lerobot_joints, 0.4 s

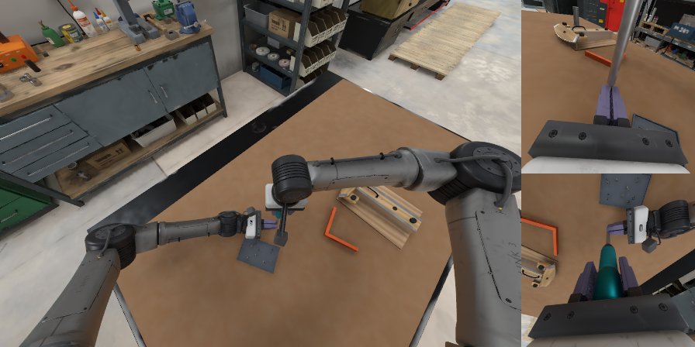R joints 89 28 -94 123 87 -87 94, 391 -59 275, 0 0 -100, -1 100 0, 34. L joints 48 30 -98 93 4 22 -139, 391 -48 75, 0 -99 -13, -100 0 0, 2. Torso joints 379. Base. Head 0 60. Camera 227 0 751, 50 0 -87, 0 -100 0
{"right_j1.pos": 89.0, "right_j2.pos": 28.4, "right_j3.pos": -93.9, "right_j4.pos": 122.5, "right_j5.pos": 86.8, "right_j6.pos": -86.9, "right_j7.pos": 94.0, "right_grip.pos": 37, "left_j1.pos": 48.2, "left_j2.pos": 30.3, "left_j3.pos": -97.9, "left_j4.pos": 93.2, "left_j5.pos": 4.0, "left_j6.pos": 21.6, "left_j7.pos": -139.3, "left_grip.pos": 2, "t1.pos": 378.6, "forward.pos": 0.0, "left.pos": 0.0, "turn_left.pos": 0.0, "pan.pos": 0.1, "tilt.pos": 59.9}

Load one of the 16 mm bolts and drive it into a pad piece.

{"right_j1.pos": 89.2, "right_j2.pos": 28.3, "right_j3.pos": -93.8, "right_j4.pos": 122.9, "right_j5.pos": 87.0, "right_j6.pos": -87.1, "right_j7.pos": 94.5, "right_grip.pos": 0, "left_j1.pos": 48.2, "left_j2.pos": 30.3, "left_j3.pos": -97.8, "left_j4.pos": 93.2, "left_j5.pos": 4.1, "left_j6.pos": 21.7, "left_j7.pos": -139.3, "left_grip.pos": 0, "t1.pos": 378.7, "forward.pos": 0.0, "left.pos": 0.0, "turn_left.pos": 0.0, "pan.pos": 0.1, "tilt.pos": 59.9}
